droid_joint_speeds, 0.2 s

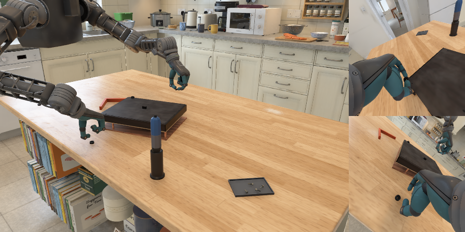R joints -15 62 -1 97 99 -63 -75, 400 -411 33, 2 3 -100, 37 93 4, 16, tips 17 25 106, 17 69 108, 6 43 74, -10 40 66. L joints 56 6 -58 66 42 -60 28, 646 -75 133, -8 -17 -98, -91 42 0, 4, tips 17 -33 107, 19 -59 108, 7 -45 65, -10 -42 58. Torso joints 353. Base. Camera 949 -1284 521, -24 89 -38, 97 25 -1

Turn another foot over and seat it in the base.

[0.01, -0.01, -0.01, -0.01, 0.00, 0.00, -0.01, 0.84, 0.000, 0.000, 0.000, 0.000, 0.000, 0.000, 0.000, 0.000, 0.000, 0.000, 0.000, 0.000, 0.11, -0.18, -0.22, -0.32, -0.19, 0.18, -0.34, 1.00, 0.000, 0.000, 0.000, 0.000, 0.000, 0.000, 0.000, 0.000, 0.000, 0.000, 0.000, 0.000, 0.000, 0.000, 0.000, 0.00]
